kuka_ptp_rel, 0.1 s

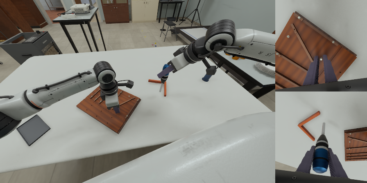R joints 101 81 -92 130 -100 67 -147, 460 -285 182, 51 18 -84, -33 95 0, 37. L joints 75 12 -83 94 75 -94 164, 418 -5 37, 0 0 -100, -99 11 0, 14. Torso joints 291. Base. Head -20 50. Camera 143 -26 495, 60 -22 -77, -34 -94 0

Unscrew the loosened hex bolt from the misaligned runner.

R: GRIP(27.4)
L: PTP_REL {A1 0.27, A2 0.02, A3 -0.34, A4 -0.03, A5 0.26, A6 0.31, A7 -6.69}
L: GRIP(20.9)
